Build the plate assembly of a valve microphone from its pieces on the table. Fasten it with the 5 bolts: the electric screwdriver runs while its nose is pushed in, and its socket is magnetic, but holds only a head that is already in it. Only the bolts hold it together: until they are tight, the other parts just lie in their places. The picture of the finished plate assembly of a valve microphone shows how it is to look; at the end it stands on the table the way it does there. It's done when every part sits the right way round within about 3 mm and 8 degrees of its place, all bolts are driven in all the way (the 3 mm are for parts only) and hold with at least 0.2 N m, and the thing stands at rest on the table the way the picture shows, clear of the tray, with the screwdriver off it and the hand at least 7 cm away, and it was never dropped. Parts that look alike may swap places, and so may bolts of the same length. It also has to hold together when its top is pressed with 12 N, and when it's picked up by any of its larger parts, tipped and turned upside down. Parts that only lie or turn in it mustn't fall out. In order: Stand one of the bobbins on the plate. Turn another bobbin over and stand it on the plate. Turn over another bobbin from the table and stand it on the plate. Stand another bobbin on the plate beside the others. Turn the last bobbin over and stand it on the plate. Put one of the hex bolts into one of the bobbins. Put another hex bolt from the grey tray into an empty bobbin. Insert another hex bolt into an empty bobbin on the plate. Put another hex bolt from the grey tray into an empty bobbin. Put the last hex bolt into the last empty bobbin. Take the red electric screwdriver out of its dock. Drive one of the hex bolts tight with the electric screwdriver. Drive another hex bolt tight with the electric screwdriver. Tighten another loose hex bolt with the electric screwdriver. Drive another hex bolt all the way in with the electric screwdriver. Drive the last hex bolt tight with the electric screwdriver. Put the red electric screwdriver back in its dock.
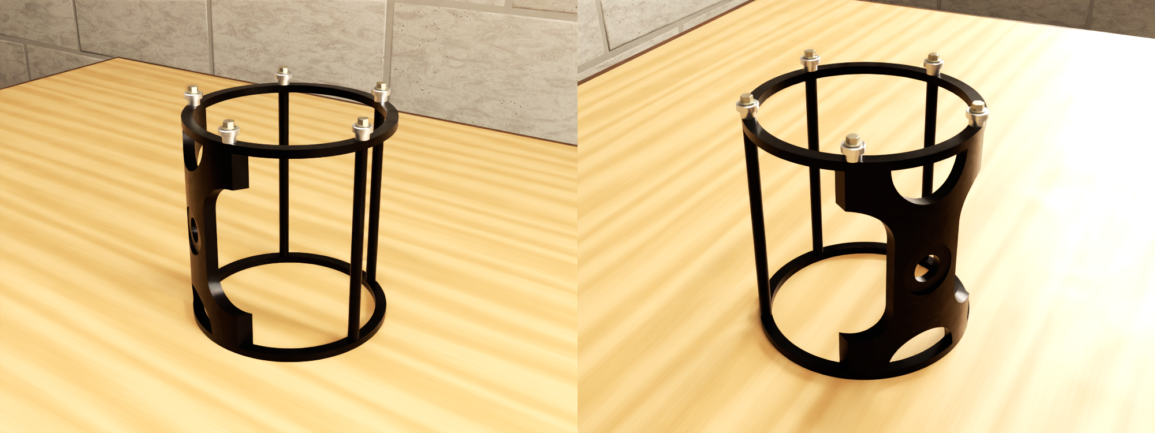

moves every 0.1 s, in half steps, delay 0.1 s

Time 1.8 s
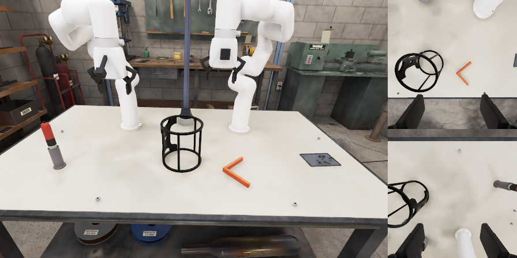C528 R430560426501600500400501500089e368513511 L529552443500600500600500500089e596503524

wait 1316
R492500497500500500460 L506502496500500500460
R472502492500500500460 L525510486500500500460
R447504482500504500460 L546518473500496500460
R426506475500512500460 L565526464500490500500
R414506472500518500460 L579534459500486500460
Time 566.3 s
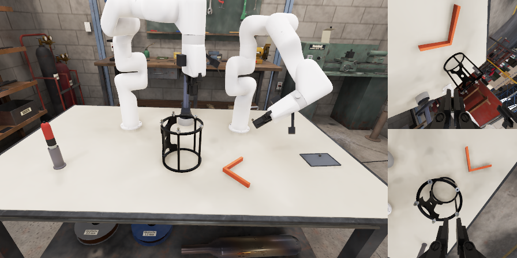C528 R501556426500600500548500412013e425504500 L566590432420559501458445428004e576500514

L410470490536478527500
L415470488534480526500
L410470490536484527500
L406470492536484527500
L408470490534486524500
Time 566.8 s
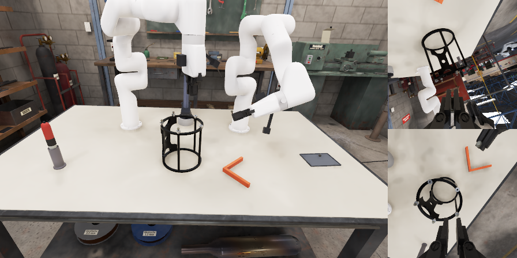C528 R501556426500600500548500412013e425504500 L542581429408538501485467407004e575500514

L406468490533488522500
L410472490531492520500
L410474490527492518500
L420484493519494513500
L432490497511496509500
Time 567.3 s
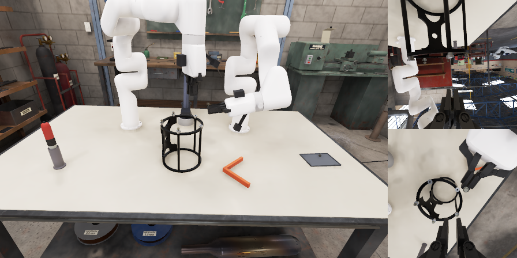C528 R501556426500600500548500412013e425504500 L517573426402519501498495400004e573500513

L450498501
L462500501
L480502499
hold
hold
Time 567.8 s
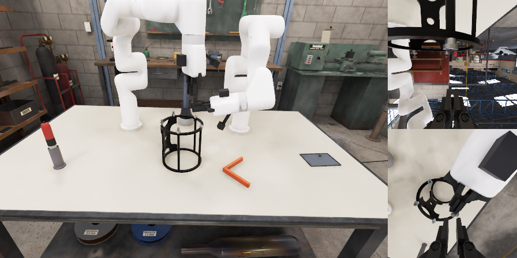C528 R501556426500600500548500412013e425504500 L504572426401515501499500400004e572500512

hold
L500500500
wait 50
R500506500
R502520498
R502532496
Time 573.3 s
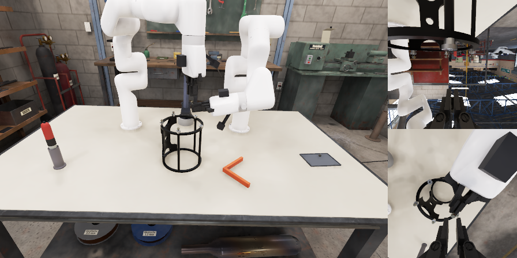C528 R501557426500600500548500412013e425504500 L504572426401515500500500400004e572500512

R500532498
R500520500
R500508500
hold
R500500500
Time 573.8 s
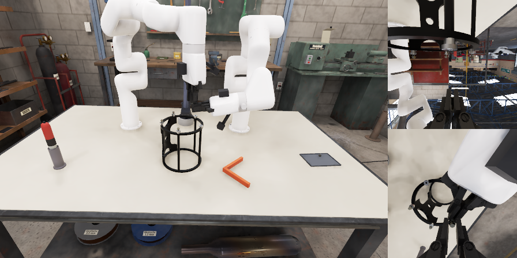C528 R501563426500600500548500412013e425504500 L504572426401515500500500400004e572500512

hold
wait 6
R500500500500500502487
hold
hold
hold
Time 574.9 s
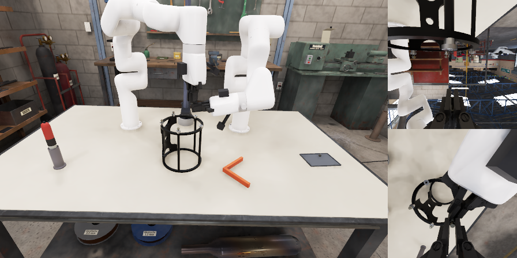C528 R501563426499600500548501412008e425504500 L504572426401515500500500400004e572500512

hold
hold
hold
hold
hold
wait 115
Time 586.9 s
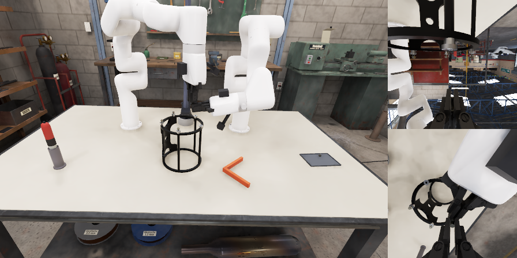C528 R501563426499600500548501412007e425504500 L504572426401515500500500400004e572500512

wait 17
L500500500500500500505
hold
hold
hold
L504500500
L524502502
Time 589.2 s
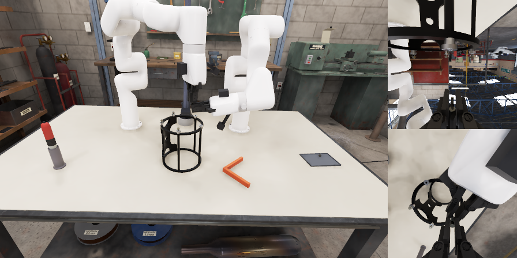C528 R501563426499600500548501412007e425504500 L504572426401515500500500400011e572500512

L548504503502500498500
L570508505507500492503
R502502504 L581514512509500485503
R505508520 L597522513511496481503
R507514541 L597524517513496479496
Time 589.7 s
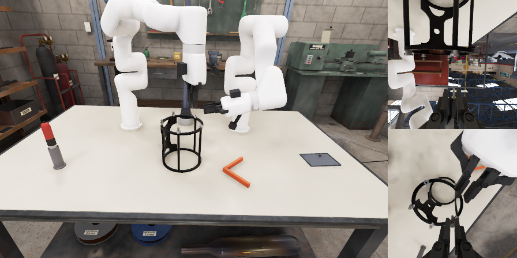C528 R501563426499600500548501412007e425504500 L518574427402521500501504400014e573500515

R510520563 L599528517516496475500
R511528573 L595526515516498475500
R513534579500500498500 L599528515518494473500
R511538573 L597530517518492471500
R507538551 L593528516516494471500
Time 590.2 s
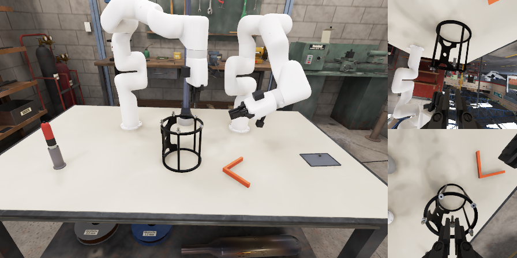C528 R504569443499600500548501412007e421501509 L545581432409542499508517402010e573500519

R506544536 L599526515516492469500
R503536516 L597526515518490469500
R502528506 L597528515516488469500
R500516500 L593528514516488469500
L593526512516486467500
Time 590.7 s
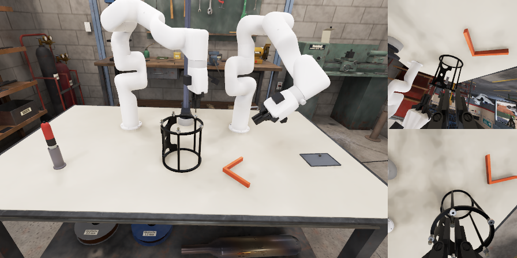C528 R505579451500600500548500412007e419501513 L571589436424565500524528407010e574500520

R500500500 L597526515514484467500
L597528517512484467500
L601530517512484467500
L599530517512484469500
L599530515510482469500
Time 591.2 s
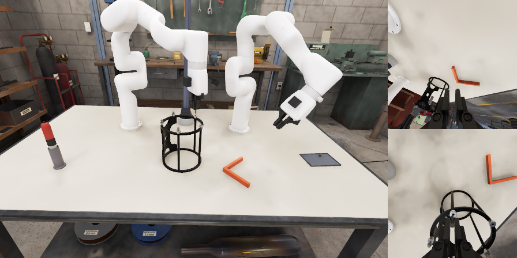C528 R505580451500600500548500412007e419501512 L597596441446584500545529416010e574500520

L595528513508482468500
L595530515508482468500
L595532515506484470500
L595530513504484470500
L595532513504482472500
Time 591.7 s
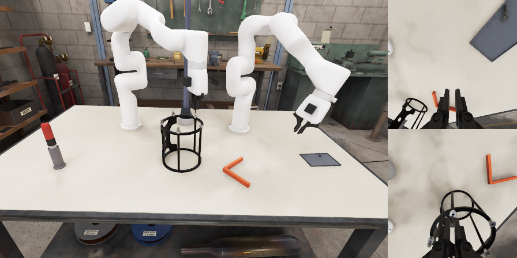C528 R505580451500600500548500412007e419501513 L624604445470595500565520427010e577500517

L597534515504484472500
L595534515502486474500
L591532512500486478500
L583534516499488482500
L567536513501492486500
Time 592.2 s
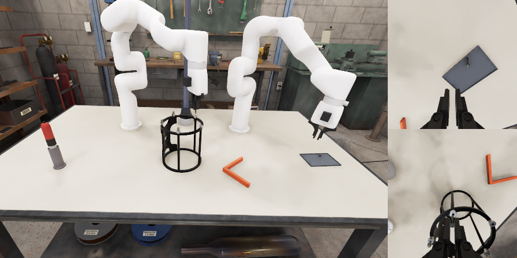C528 R505580451500600500548500412007e419501513 L650613449493600500579506439010e584501510

L553536510501494490500
L530534504
L512530503
L502518500
L500506500
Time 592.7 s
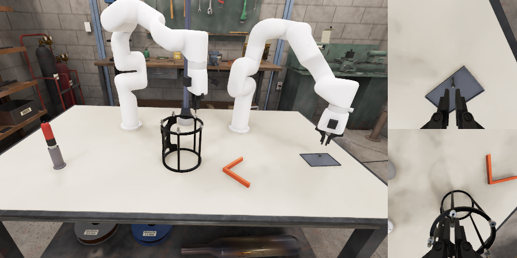C528 R505580451500600500548500412007e419501513 L662622451499600500581501442010e591503504

hold
hold
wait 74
R500502498
R498506496
R496508496
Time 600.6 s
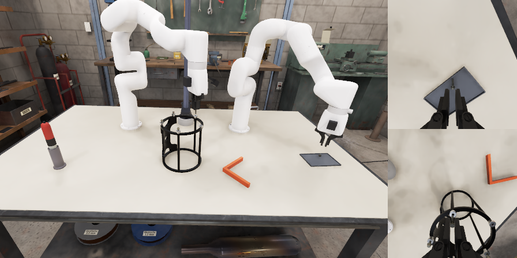C528 R505580451500600500548500412007e419501512 L662623451500600500581500442010e591503503

R498506498
R500506500
R500506500
R500506500
R500504500
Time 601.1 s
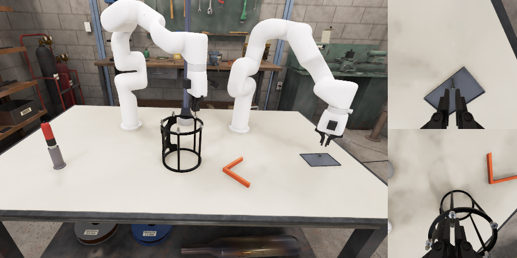C528 R505582451500600500548500412007e419501512 L662623451500600500581500442010e591503503

R500506500
R500498500
hold
hold
hold
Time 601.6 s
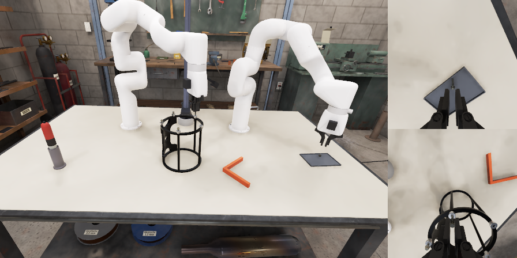C528 R505582451500600500548500412007e419501512 L662623451500600500581500442010e591503503

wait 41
R500498500
R500494500
hold
R500500500
R500506500
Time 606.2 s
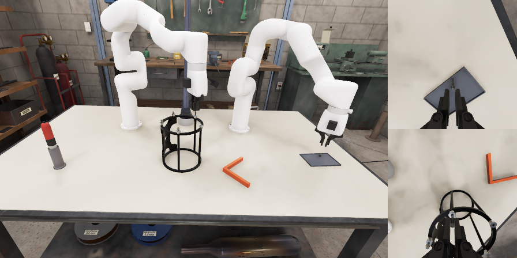C528 R505581451500600500548500412007e419501512 L662623451500600500581500442010e591503503

R500506502
R500506502
R502506500
hold
R500504500
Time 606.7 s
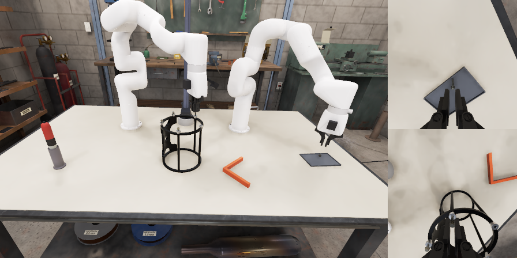C528 R505583451500600500548500412007e420501512 L662623451500600500581500442010e591503503

R500504502
R502506504
R504506504
R502508502
R500508500
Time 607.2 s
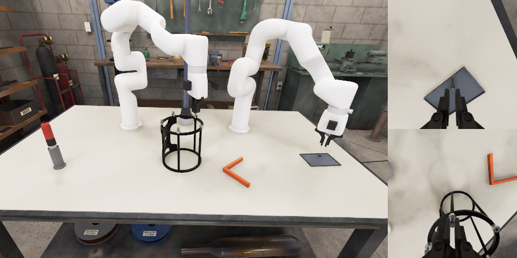C528 R505584451500600500548500412007e420501512 L662623451500600500581500442010e591503503

R500506500
R500508500
R498508500
R500500500
hold
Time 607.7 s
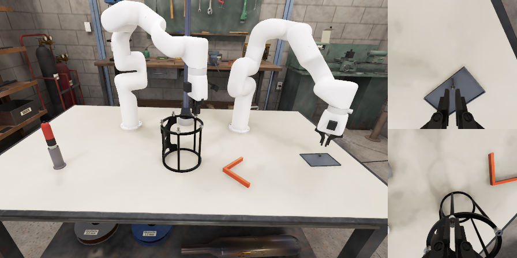C528 R506586451500600500548500412007e420501511 L662623451500600500581500442010e591503503

R500500500
hold
hold
hold
hold
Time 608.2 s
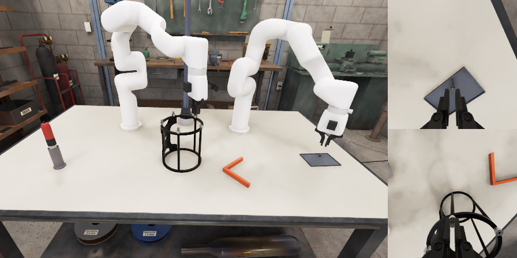C528 R505586451500600500548500412007e420501511 L662623451500600500581500442010e591503503

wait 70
L500504500
L500518500
L500536500
L498548500500498500500
L500546498
L500538500
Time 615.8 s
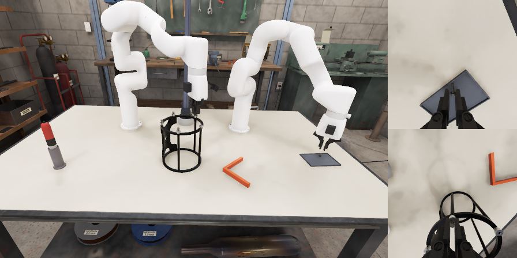C528 R505586451500600500548500412007e420501511 L662630451499600500582501442010e594505500

L500526502
L500514502
L500504500
hold
L500500500500500500503
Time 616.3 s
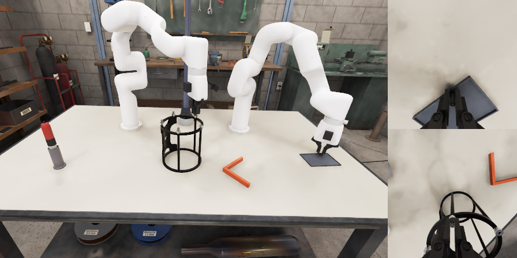C528 R505586451500600500548500412007e420501511 L661636451500600500582500443010e597507497

hold
hold
L500500500500500500495
hold
hold
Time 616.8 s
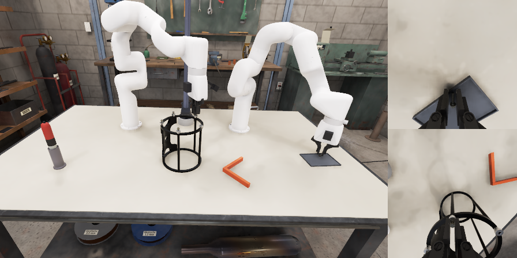C528 R505586451500600500548500412007e420501511 L661636451500600500582500443012e597507497

hold
hold
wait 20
L500500498
L500500496
L496500494
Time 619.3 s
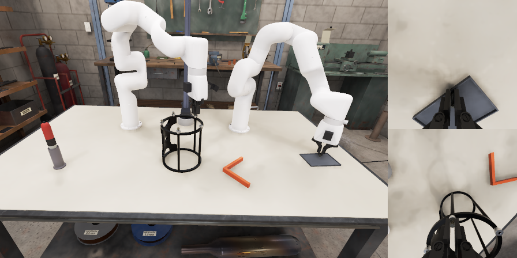C528 R505586451500600500548500412007e420501511 L662636451500600500582500443007e597507497

L493500489
L491500485
L489500483
L489502485
L489500485
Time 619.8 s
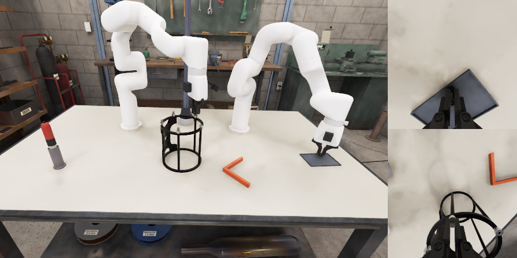C528 R505586451500600500548500412007e420501511 L660636448500600500582500443007e597507496

L491500485
L491500485
L493502489500500500506
hold
hold
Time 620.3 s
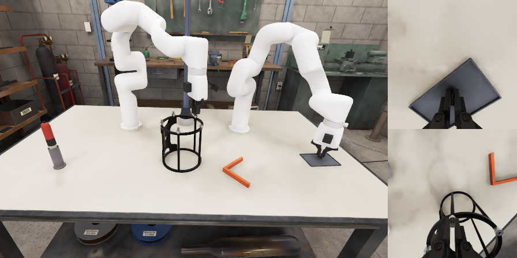C528 R505586451500600500548500412007e420501511 L657637445500600500582500443007e596507495

L500498500
L500498502
L504500506
L505502508
L506504506
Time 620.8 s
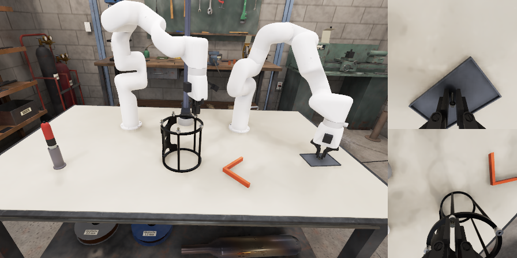C528 R505586451500600500548500412007e420501511 L657636445500600500582500443013e596507495

L502506502
L502508502
L500506500
hold
hold
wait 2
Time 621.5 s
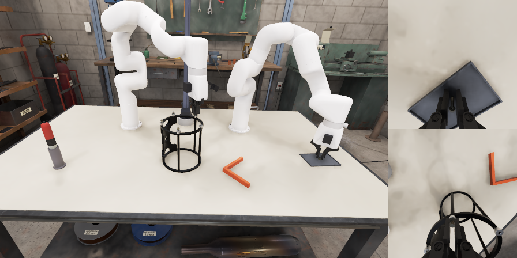C528 R505586451500600500548500412007e420501511 L658637446500600500582500443013e597508494

hold
hold
hold
hold
hold
hold
hold
hold
hold
hold
hold
hold
hold
hold
hold
hold
hold
hold
hold
hold
hold
hold
hold
hold
hold
hold
hold
hold
hold
hold
hold
hold
hold
hold
L500504500500500500494
L500504500500500500494
L500504500500500500494
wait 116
R500500500502500500514
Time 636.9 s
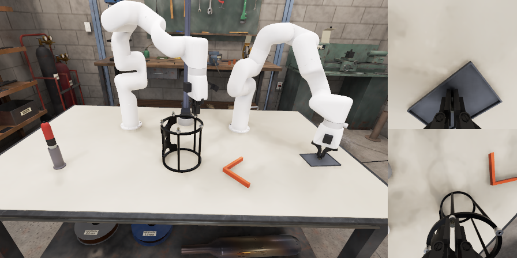C528 R505586451500600500548500412007e420501511 L658637446500600500582500443005e597508494

R500500500502500500506
R500500500500500500500
hold
R500496500 L498500500
R500480500 L496480500
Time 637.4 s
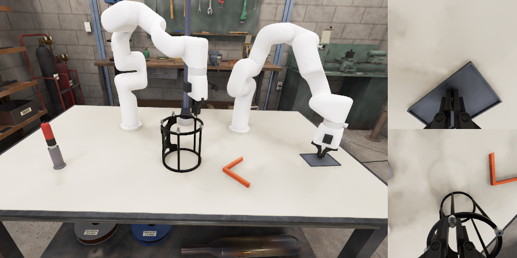C528 R505586451500600501548501412013e420501511 L658637446500600500582500443005e597508494

R500458496 L490456499500502502500
R497440486 L470438494499506508500
R492432471 L442440494501510516500
R491432453 L423442489499514520500
R492436439 L413448486498514522500
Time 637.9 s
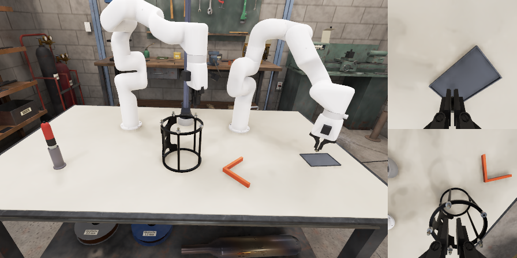C528 R504572447500600500548500412013e419501512 L649624444492600500579506439005e590504502

R489444433 L403452483498516526500
R490452437 L403454483498518528500
R493464449 L409458486496518528500
R493470455500498500500 L405460483496518530500
R494476466 L405460485494518530500
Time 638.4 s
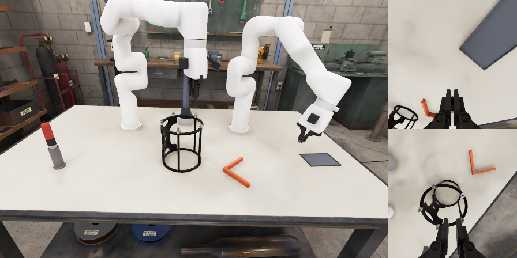C528 R502558431500600501548500412013e423503503 L624612441470595500565520427005e581501510

R498484478 L405460483492520532500
R499492488 L403460485492518532500
L399460485492518534500
L399462483490518533500
L407464482488518533500
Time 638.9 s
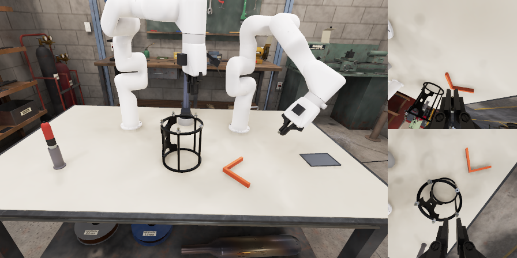C528 R501555427500600501549500413013e425504500 L597601437444583500544530415005e578500514

L407464484486516533500
L403464485486516533500
L401464487486514533500
L403462487484514533500
L403462487484512533500
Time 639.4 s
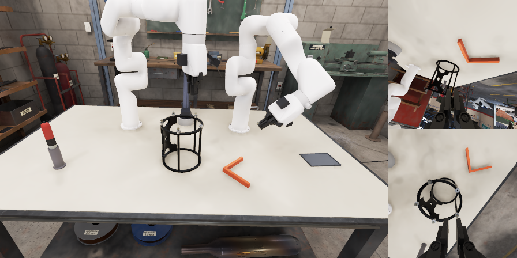C528 R501555427500600501549500413013e425504500 L571591433423564501522528406005e576500515

L403464487484510531500
L401464489484510531500
L404464489482508531500
L406466490482508529500
L404468489484506527500
